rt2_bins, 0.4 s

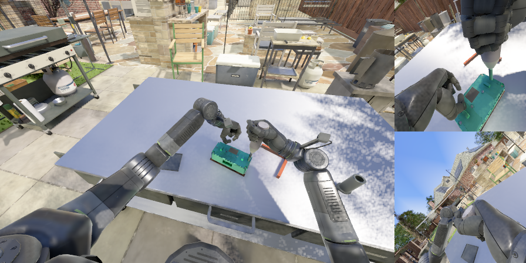R 480 -43 252, -28 96 8, 95 27 16, 0, tips 37 65 102, 19 34 73, 6 33 73, -9 28 69, -21 27 68. L 556 -19 99, -18 -17 -97, -71 70 0, 1, tips 17 -35 107, 18 -59 108, 6 -43 74, -10 -40 66, -21 -39 59. Base. Head 14 41. Camera 105 19 597, 68 18 -71, 24 -97 -2

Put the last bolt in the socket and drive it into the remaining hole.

0 128 128 127 128 128 128 255 128 128 128 128 128 128 128 128 128 128 128 128 128 128 128 128 128 128 128 128 128 253 128 128 128 128 128 128 128 128 128 128 128 128 128 128 128 128 128 128 128 128
